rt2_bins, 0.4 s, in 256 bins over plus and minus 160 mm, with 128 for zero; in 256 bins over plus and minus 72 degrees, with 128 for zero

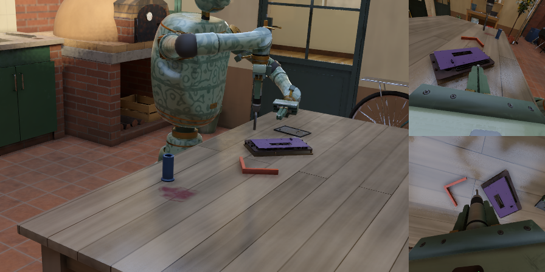R 482 -225 260, 0 -1 -100, -45 89 -1, 31. L 452 79 102, 15 -96 -25, -99 -15 -1, 2. Base. Camera 1324 -1947 692, -50 81 -30, 84 54 5

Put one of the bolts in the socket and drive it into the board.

0 123 192 128 129 128 173 206 130 115 124 125 128 128 255 128 128 128
